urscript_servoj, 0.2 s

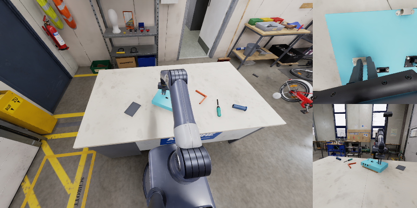R joints 0 77 42 -1 61 -161, 686 3 80, -1 -1 -100, -31 -95 1, 12. Torso joints 586. Base. Head -6 54. Camera 12 146 843, 59 -6 -81, -10 -99 0
servoj([-0.0085, 1.3475, 0.7279, -0.0127, 1.0730, -2.8125])
rq_move(226)
set_torso([0.586])
set_base([0.000, 0.000, 0.0000])
set_head([-0.1030, 0.9415])

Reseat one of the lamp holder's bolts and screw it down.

servoj([-0.0076, 1.3612, 0.7344, -0.0077, 1.0507, -2.8157])
rq_move(225)
set_base([0.000, 0.000, 0.0001])
